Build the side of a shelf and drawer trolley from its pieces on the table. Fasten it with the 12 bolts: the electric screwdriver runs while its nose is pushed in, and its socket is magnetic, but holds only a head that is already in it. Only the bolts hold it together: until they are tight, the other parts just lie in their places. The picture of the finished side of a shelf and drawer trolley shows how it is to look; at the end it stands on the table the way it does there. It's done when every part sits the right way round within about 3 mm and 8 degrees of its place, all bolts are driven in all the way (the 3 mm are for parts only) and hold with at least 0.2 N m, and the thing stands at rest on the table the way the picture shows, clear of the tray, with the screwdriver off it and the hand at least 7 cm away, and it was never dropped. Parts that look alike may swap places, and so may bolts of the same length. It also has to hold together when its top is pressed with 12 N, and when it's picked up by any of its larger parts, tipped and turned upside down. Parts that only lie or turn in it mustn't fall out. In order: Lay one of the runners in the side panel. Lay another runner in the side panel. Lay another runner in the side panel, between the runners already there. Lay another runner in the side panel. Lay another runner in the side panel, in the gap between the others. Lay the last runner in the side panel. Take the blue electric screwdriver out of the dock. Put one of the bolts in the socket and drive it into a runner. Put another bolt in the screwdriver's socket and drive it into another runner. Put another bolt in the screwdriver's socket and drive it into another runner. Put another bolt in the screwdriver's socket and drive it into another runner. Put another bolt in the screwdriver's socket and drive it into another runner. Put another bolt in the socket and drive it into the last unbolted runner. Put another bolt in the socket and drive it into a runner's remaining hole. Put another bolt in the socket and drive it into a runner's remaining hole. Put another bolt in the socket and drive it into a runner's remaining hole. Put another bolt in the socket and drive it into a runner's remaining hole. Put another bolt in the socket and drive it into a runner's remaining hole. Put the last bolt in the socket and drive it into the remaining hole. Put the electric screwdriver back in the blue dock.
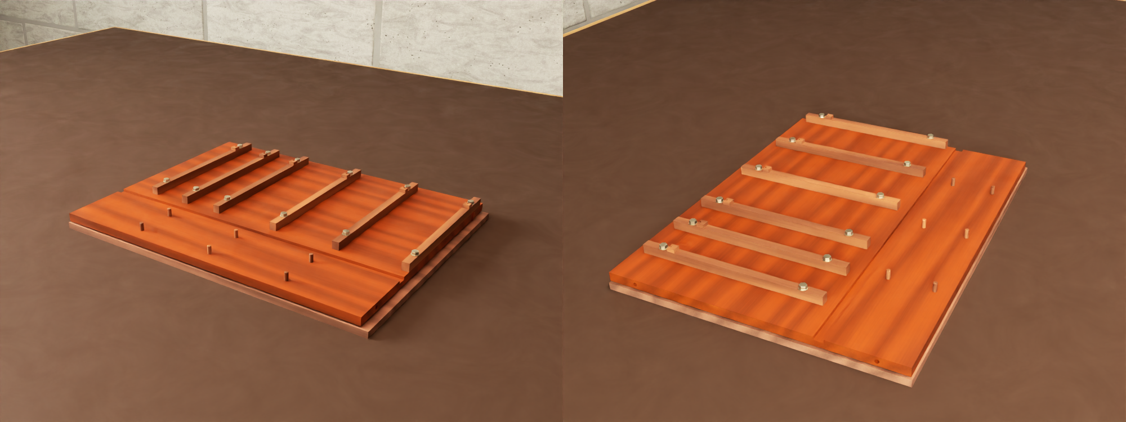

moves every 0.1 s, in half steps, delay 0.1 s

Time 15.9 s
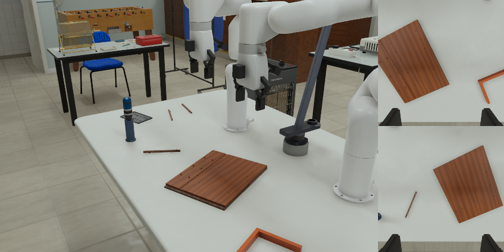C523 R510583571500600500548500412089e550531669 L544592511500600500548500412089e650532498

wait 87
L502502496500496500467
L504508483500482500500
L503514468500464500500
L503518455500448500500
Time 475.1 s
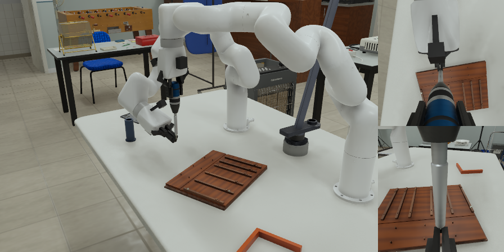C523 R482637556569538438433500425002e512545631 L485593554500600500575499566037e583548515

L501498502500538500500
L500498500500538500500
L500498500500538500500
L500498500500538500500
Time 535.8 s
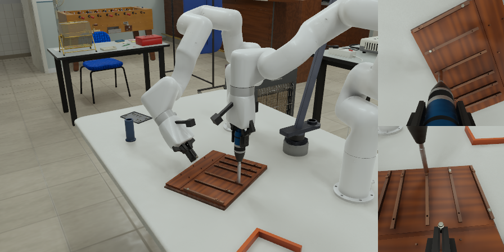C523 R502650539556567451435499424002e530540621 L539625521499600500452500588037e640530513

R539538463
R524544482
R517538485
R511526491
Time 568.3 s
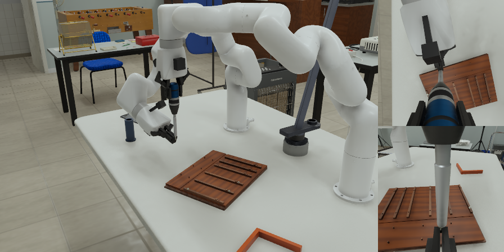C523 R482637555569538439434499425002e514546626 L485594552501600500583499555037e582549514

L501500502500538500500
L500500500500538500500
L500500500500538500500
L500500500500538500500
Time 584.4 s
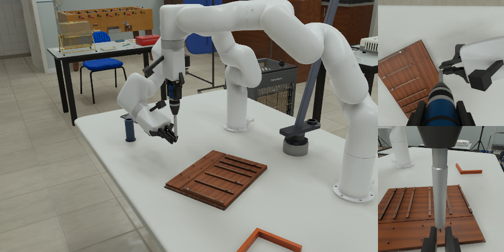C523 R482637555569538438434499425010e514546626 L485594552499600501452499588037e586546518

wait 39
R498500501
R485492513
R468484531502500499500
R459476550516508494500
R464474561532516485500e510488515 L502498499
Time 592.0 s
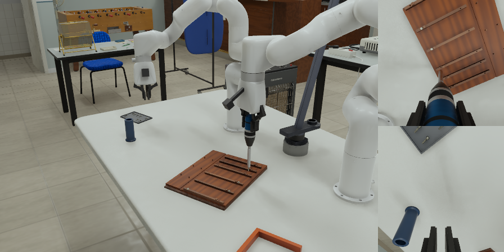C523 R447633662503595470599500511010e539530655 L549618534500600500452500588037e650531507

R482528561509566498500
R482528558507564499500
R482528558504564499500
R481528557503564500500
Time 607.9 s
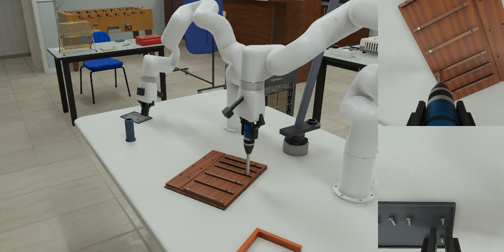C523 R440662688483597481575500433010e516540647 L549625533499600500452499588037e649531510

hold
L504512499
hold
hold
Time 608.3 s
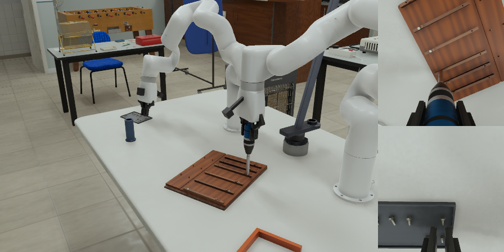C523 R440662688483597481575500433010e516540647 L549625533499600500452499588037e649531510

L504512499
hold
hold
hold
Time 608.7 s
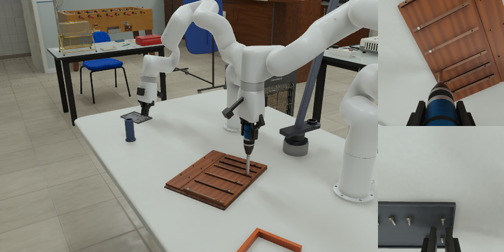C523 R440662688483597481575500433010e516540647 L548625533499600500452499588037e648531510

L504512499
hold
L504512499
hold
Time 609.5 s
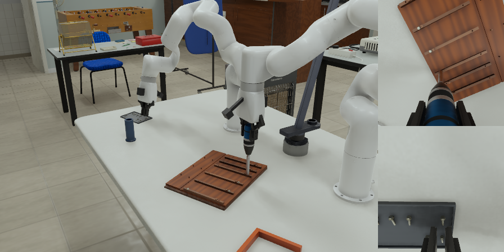C523 R440662688483597481575500433010e516540647 L548626533499600500452499588037e648531510

L504512499
hold
hold
hold
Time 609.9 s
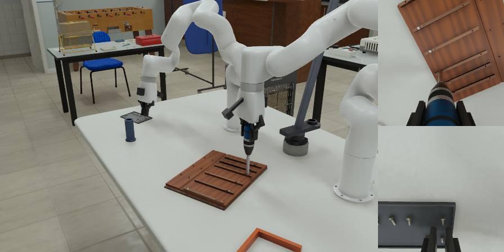C523 R440662688483597481575500433010e516540647 L548626533499600500452499588037e648531510

hold
hold
L506512498
hold
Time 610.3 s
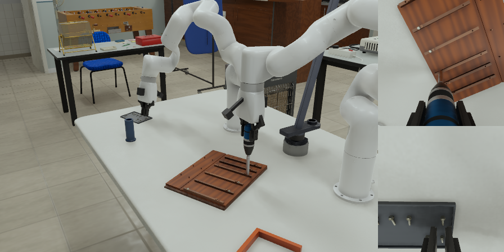C523 R440662688483597481575500433010e516540647 L548626533499600500452499588037e648531510

hold
hold
hold
hold
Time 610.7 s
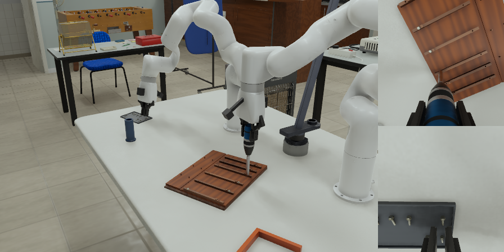C523 R440662688483597481575500433010e516540647 L549626533499600501452499588037e648531510

hold
hold
hold
Le499500520
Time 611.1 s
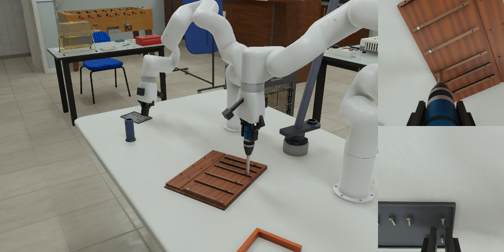C523 R440662688483597481575500433010e516540647 L549626533499600501452499588037e648531510

hold
hold
hold
hold
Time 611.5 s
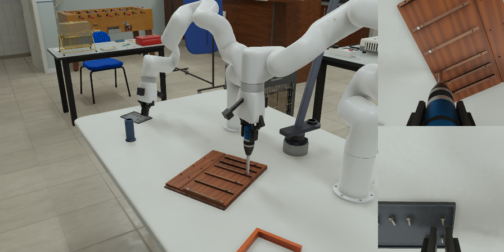C523 R440662688483597481575500433010e516540647 L549626533499600501452499588037e649531513

hold
hold
hold
hold
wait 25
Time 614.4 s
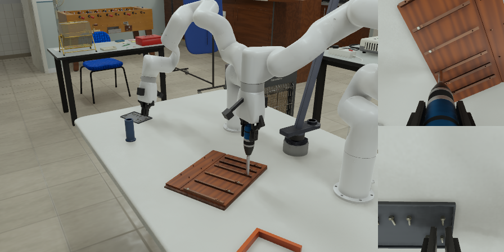C523 R440662688483597481575500433010e516540647 L549626533499600501452499588037e649531513

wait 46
R499502498500498500500
R498506494500496500500
R496508493500496500500
R495508494500496500500
R496508498
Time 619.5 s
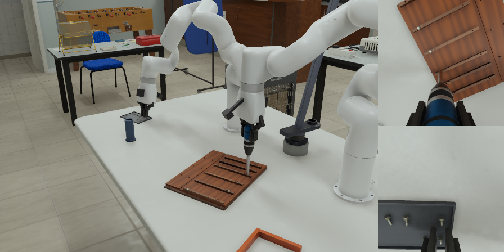C523 R440663687484597481576500435010e515540647 L549626533499600501452499588037e649531513

R500510497
R503510500
R501508502
R500506500
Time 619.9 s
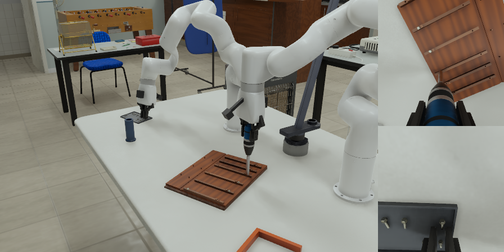C523 R440665687484597481577500436010e513541647 L549626533499600501452499588037e649531513

R500504500
hold
R502506499
hold
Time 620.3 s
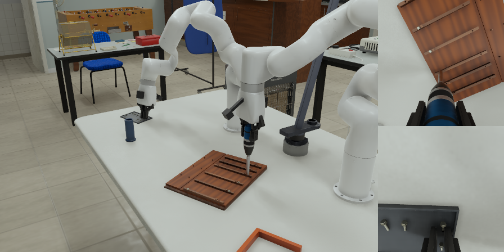C523 R439665687484597481577500436009e512542647 L549626533499600501452499588037e649531513

R500500500 L500498500500500500500
hold
hold
R500498500
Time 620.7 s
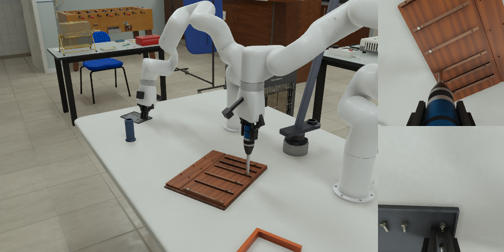C523 R439666687484597481577500436009e512542647 L548625533499600500452499588037e649531513

hold
hold
hold
hold
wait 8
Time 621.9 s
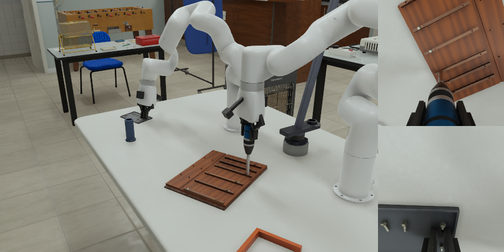C523 R439665687484597481577500436009e512542647 L548625533499600501452499588037e649531513

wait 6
R500502500
hold
hold
hold
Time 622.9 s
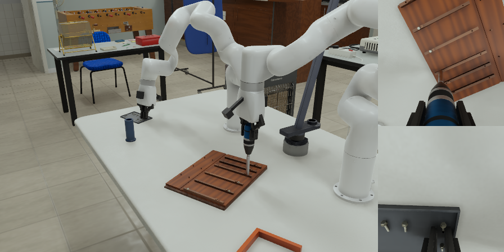C523 R439666687484597481577500436009e512542647 L548625533499600501452499588037e649531513

hold
hold
hold
R502500499500500500490
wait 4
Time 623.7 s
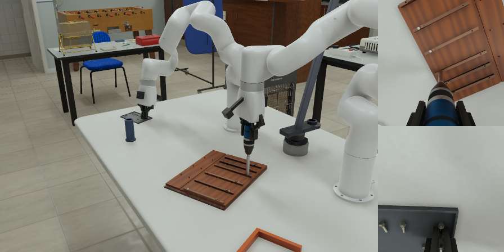C523 R440666687484597481577500436003e512542647 L548625533499600501452499588037e649531513

hold
hold
hold
hold
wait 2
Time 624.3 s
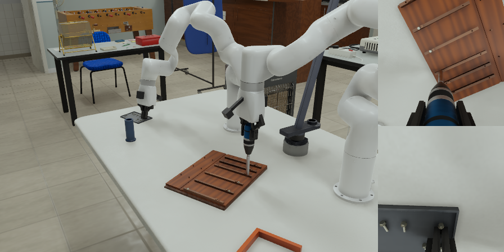C523 R439666687484597481577500436002e512542647 L548625533499600501452499588037e649531513

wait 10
R500488500
R502468499500498500500
R503452492501488502500
R510448481503472500500
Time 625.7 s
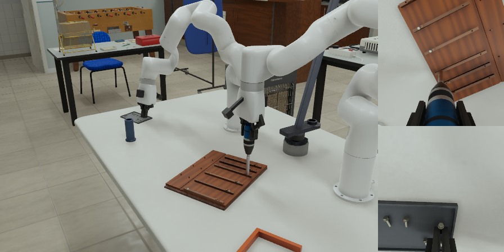C523 R439663687484597481577500436002e515540647 L548625533499600500452499588037e649531513

R512448471503456500500
R514444464503446500500
R517446456500442500500
R519450449498440501500
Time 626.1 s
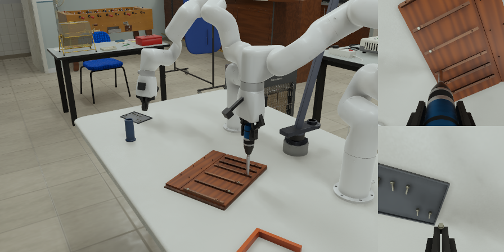C523 R442650680489597478594503466002e528533651 L548625533499600500452499588037e649531513

R523456448498438501500
R523458445498438504500
R525462443497442503500
R522460440495440504500
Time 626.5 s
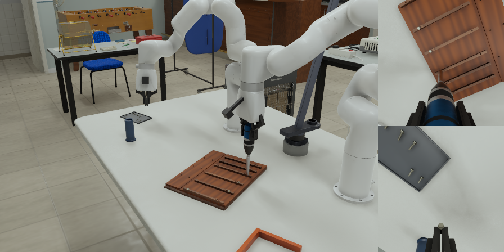C523 R447640669498597475599505510002e539531655 L548625533499600500452499588037e649531513

R521464442494440505500
R519462440492440507500
R522466443493442504500
R522470440491442505500
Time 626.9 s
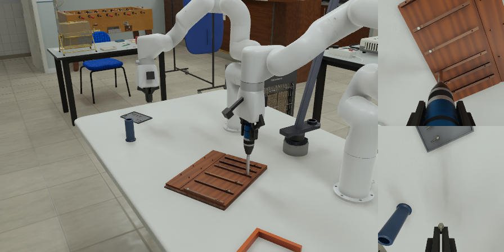C523 R451633658504596472588510546002e544530657 L548625533499600501452499588037e649531513

R523474442490442506500
R524476439488442508500
R522482438488442508500
R524488433487442509500
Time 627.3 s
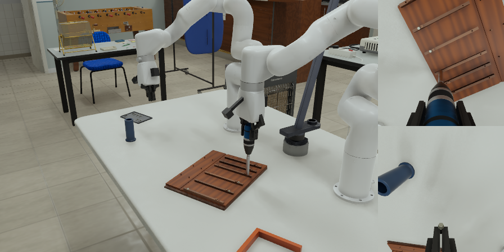C523 R456627644513594469556519581002e548530659 L548625533499600501452499588037e649531513

R524496431485442508500
R524502433484444509500
R524506433484444509500
R524506433484446512500
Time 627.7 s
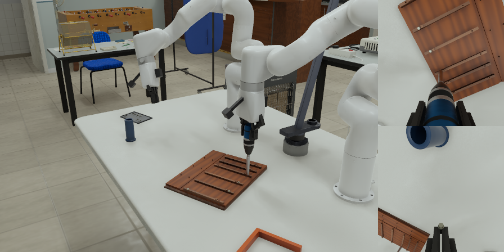C523 R461626631520592466520530593002e548530658 L548625533499600500452499588037e649531513

R527510434481446512500
R528514438479446513500
R528518435478446511500
R525518435478446511500
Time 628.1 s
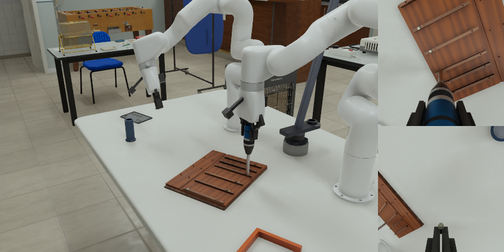C523 R466628617526589464479542588002e546530657 L548625533499600501452499588037e649531513

R525518435477446513500
R525516435475448514500
R525518438475450514500
R525518435474448515500
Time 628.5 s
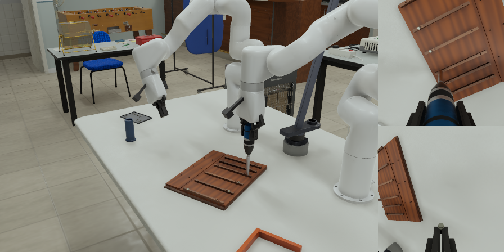C523 R471632603533586461444551565002e543530652 L548625533499600500452499588037e649531513

R524518433474448515500
R527518431472448517500
R527520434471450515500
R522520438469452516500
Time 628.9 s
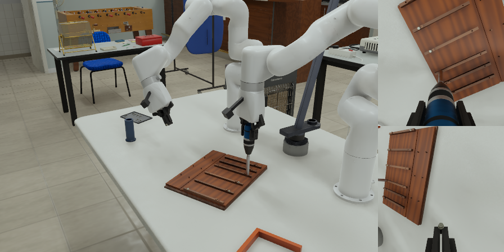C523 R478636587540582458418552522002e538531644 L548625533499600500452499588037e649531513

R521520439469452516500
R522520438468452518500
R527520436466454516500
R527518436466456516500
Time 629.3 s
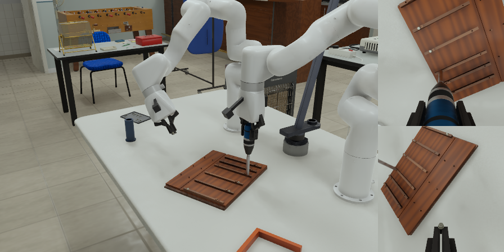C523 R483641573546577456411542480002e534533636 L548625533499600501452499588037e649531513

R528518432465454518500
R527520434465456518500e488516460
R527520434465458518500
R531518435466462519500
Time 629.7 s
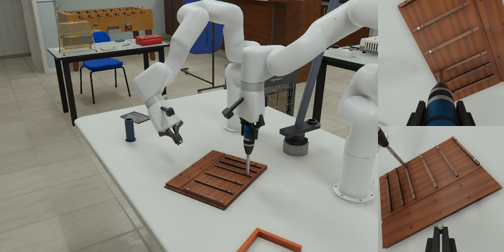C523 R488644561551572453419524447002e532536630 L548625533499600501452499588037e649531513

R540518430471468515500
R553522424478476511500
R561524427487488506500
R570522428
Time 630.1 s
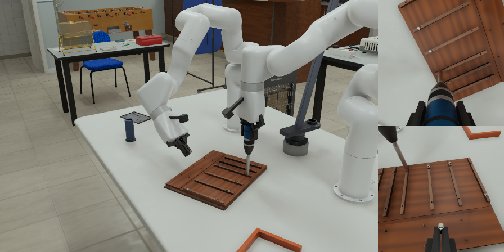C523 R496648546555568452433502426002e530539623 L548625533499600501452499588037e649531513

R563530442
R547538459
R526542478
R518538481
